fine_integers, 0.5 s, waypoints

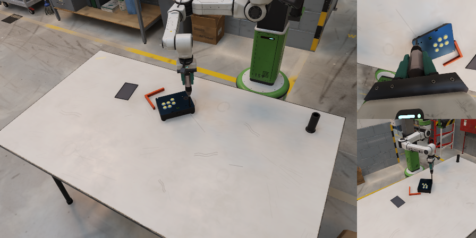R 700 -212 997, 0 0 -100, 49 -87 0, 33. Base. Camera 1655 349 1897, -57 -39 -73, -48 87 -9
70000,-21213,99714,-30393,-7883,-45,3290,0,0,0

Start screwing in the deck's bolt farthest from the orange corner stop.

70038,-21117,99634,-30402,-7884,-24,15,1,4,0
